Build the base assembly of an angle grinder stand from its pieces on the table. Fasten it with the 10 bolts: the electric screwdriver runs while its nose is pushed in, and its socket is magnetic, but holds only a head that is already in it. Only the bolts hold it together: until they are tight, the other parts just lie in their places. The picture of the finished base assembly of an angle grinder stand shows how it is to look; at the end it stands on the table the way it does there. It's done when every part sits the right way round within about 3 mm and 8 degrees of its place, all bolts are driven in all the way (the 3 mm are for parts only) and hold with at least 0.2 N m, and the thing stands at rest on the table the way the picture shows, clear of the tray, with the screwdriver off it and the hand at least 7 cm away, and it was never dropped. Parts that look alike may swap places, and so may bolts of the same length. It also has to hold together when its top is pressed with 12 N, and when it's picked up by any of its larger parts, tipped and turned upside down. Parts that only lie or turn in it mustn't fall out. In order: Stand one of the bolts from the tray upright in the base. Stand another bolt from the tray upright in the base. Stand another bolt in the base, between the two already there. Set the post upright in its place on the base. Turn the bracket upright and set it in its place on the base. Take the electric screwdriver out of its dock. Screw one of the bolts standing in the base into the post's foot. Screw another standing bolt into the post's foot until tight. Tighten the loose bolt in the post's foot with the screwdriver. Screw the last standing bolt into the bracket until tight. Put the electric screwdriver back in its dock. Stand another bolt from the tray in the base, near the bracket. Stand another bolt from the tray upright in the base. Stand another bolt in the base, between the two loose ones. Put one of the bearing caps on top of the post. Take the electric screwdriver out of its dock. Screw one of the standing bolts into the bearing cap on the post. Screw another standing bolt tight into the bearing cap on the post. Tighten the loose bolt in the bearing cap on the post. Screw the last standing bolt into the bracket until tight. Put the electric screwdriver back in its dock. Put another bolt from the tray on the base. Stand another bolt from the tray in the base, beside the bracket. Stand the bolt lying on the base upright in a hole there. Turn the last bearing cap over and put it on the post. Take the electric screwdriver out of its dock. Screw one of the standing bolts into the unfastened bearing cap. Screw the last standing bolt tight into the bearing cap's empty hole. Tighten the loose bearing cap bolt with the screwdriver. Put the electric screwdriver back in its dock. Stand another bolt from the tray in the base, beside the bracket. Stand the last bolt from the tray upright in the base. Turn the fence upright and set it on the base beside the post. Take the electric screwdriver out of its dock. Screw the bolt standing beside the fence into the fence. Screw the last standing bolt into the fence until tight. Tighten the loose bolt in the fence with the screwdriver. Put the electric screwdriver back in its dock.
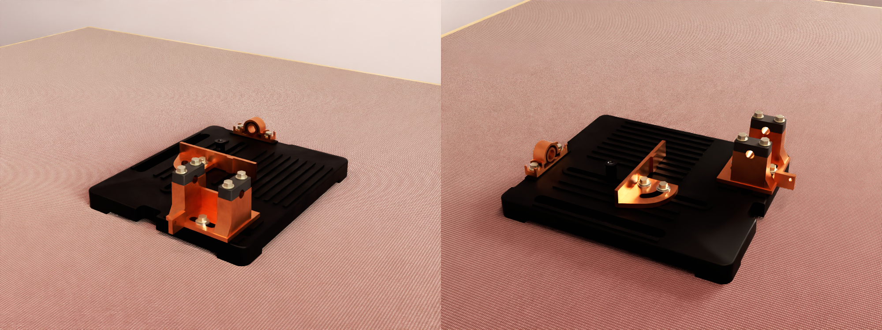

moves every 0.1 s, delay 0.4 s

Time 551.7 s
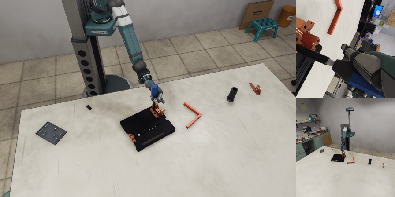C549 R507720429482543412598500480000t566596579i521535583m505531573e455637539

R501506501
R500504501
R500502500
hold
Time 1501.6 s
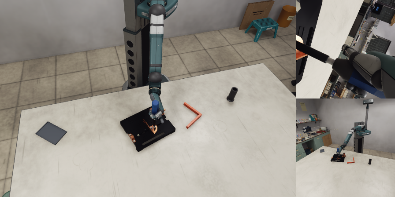C549 R500722407439539431574499433000t564596579i521537585m505532572e513644531

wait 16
R500503500500500500500
R500504500
R499504499
R499504499
hold
hold
R499503500
Ri501499489
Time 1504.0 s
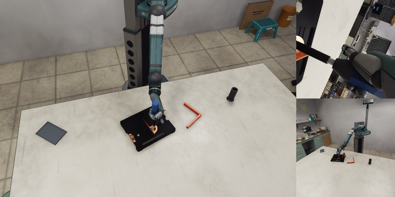C549 R500723407439539431574499433000t564596579i521537585m505532572e513645531

hold
R499503500
hold
R499503501
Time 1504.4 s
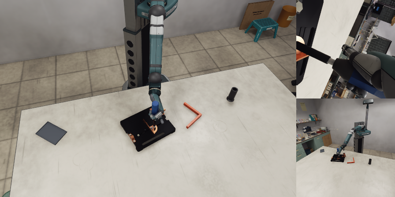C549 R500723407439539431574499433000t564596579i521537585m505531572e513646531

hold
R499503500
hold
R500503501
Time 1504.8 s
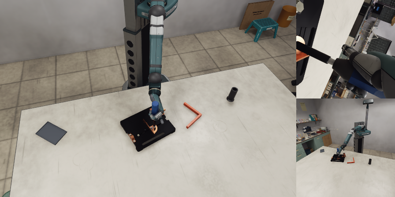C549 R500723407439539431574499433000t564596579i521537585m505531572e513646531

R500501501
R501499501
hold
hold
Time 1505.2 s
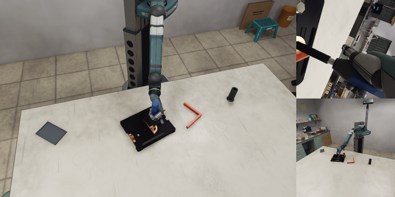C549 R500723407439539431574499433000t564596579i521537585m505531572e513646531

hold
hold
hold
hold
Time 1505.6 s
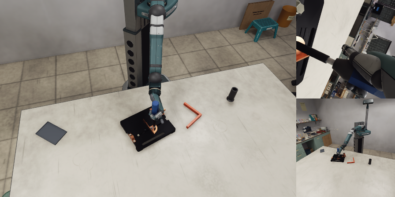C549 R500723407439539431574499433000t564596579i521537585m505531572e513645531

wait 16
R500499500
R500498500
R500495499
R501491499
R501484500m500503489
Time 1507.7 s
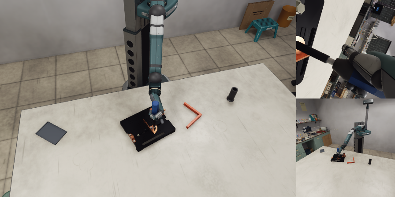C549 R500723407439539431574499433000t564596579i521537585m505531572e513645531

R501480501
R500481501
R500486500
R500491500i500499489
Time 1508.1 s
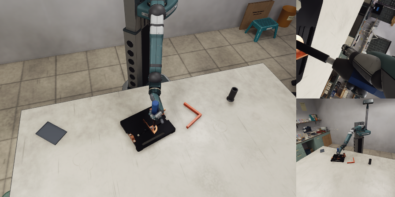C549 R500720407439539431574499433000t564596579i521537585m505531572e513642531

R500495501
hold
hold
hold
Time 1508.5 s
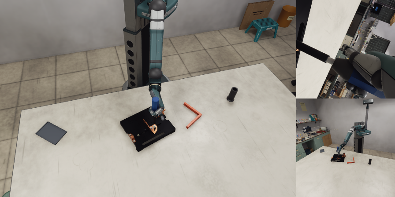C549 R500715407439539431574499433000t564596579i521536585m505531572e513637531

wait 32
R501496500
R500492501
R500485501
R500479500
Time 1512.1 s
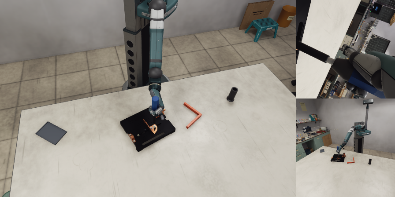C549 R500714407439539431574499433000t564596579i521536584m505531572e513637532

R501478499
R501483500
R500490501
hold
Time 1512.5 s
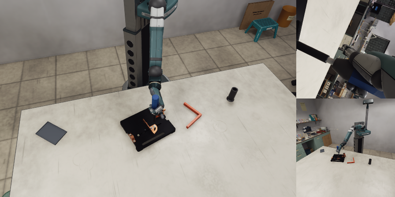C549 R500709407439538431574499433000t564596579i521536584m505531572e513632532

hold
hold
hold
hold
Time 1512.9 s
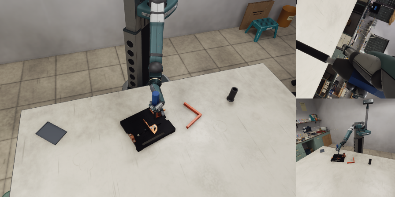C549 R500705407439539431574499433000t564596579i521536584m505531572e513629533

hold
B500500499
R497499500 B500500491
R485498501501502499500 B500500477
R466498502501505499500 B500500459
R453498503500506499500 B500500445
R450500506500507500500 B500500434
R458499509500506500500 B500500429
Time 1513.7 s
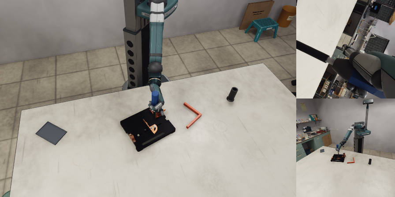C549 R491705408436539434572499430000t564596579i521536584m505531572e509629532

R470498509500504500500 B500500427
R484498506 B500500430
R498499501 B500500438
R513499495501498499500 B500500450
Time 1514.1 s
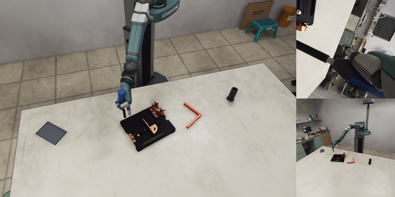C549 R442705416422539450554499416000t564596579i521536584m505531572e486630535

R527499488501496499500 B500500465
R539499482500494499500 B500500482
R546498477500493500500 B506500495
R544498479500494500500 B518500501
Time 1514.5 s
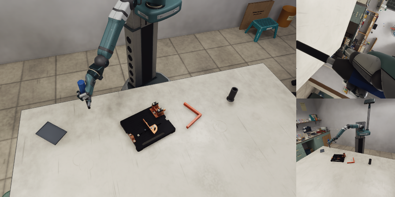C549 R399705434413538468534499406000t564596579i521536584m505531572e469630540

R533499484500495499500 B534500501
R520501490 B548500500
R508501495 B556500500
R504499498 B558500500
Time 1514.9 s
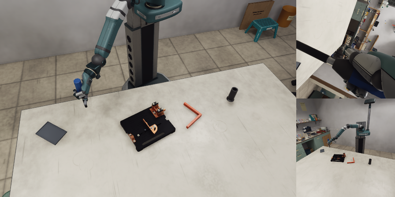C549 R406704430415539465538499407000t564596579i521536584m505531572e475629535

R502499500 B553500500
B543500499
B528500500
B512500500
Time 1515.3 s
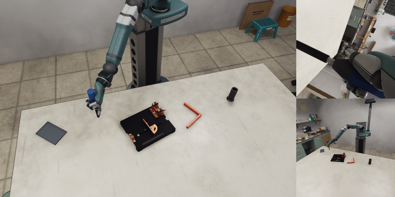C549 R426705407416539462541498409000t564596579i521536584m505531572e489629517

hold
hold
hold
hold
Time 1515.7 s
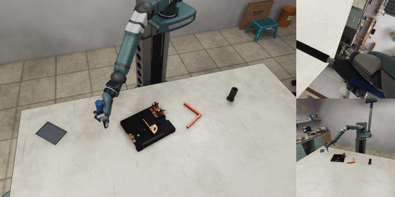C549 R433705397416539462541499409000t564596579i521536584m505531572e496629506

hold
R500498501500500500500
hold
hold
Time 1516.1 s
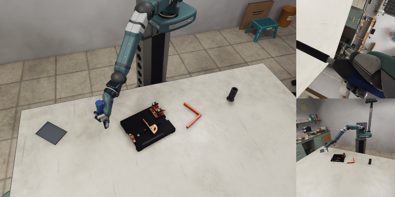C549 R433705397416539462541498409000t564596579i521536584m505531572e496629507

R501499500
R500499501
hold
hold
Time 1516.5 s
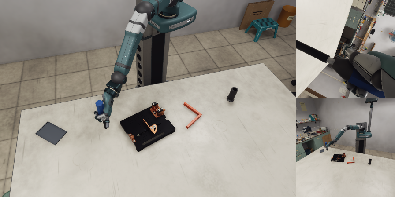C549 R433705397416539462541498409000t564596579i521536584m505531572e496629507

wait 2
R502499500
R508500499500499499500
R516503498500498499500
R527507497500496500500
R537509496501495500500
R545511495501494500500
